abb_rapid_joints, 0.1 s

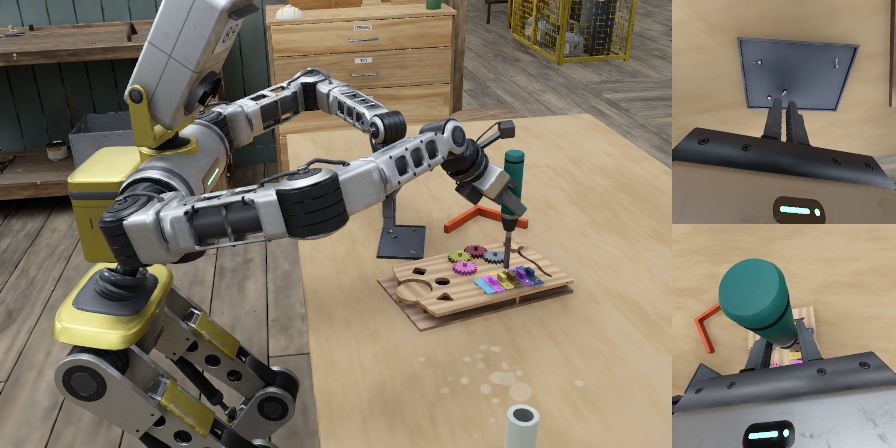R joints 106 17 -99 73 -97 50 -147, 642 6 174, 62 36 -70, 50 -87 -1, 33. L joints 101 52 -101 109 -84 85 42, 424 211 42, 1 -3 -100, -24 -97 3, 8. Torso joints 241. Base. Camera 447 -1137 691, -9 90 -43, 100 8 -4
T_ROB_R: MoveAbsJ [105.8,17.2,-98.6,72.6,-96.9,50.4,-147.3], vmax, fine, tool0;
T_ROB_R: g_MoveTo 33.0;
T_ROB_L: MoveAbsJ [101.1,52.3,-100.7,109.0,-83.5,84.6,41.7], vmax, fine, tool0;
T_ROB_L: g_MoveTo 7.9;
Set_torso [240.8];
Set_base [0.0,0.0,0.0];

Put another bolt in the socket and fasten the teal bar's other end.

T_ROB_R: MoveAbsJ [105.9,17.3,-98.6,72.8,-96.9,50.4,-147.2], vmax, fine, tool0;
T_ROB_R: g_MoveTo 1.4;
T_ROB_L: MoveAbsJ [100.4,51.5,-101.4,109.0,-84.8,84.5,43.7], vmax, fine, tool0;
T_ROB_L: g_MoveTo 8.9;
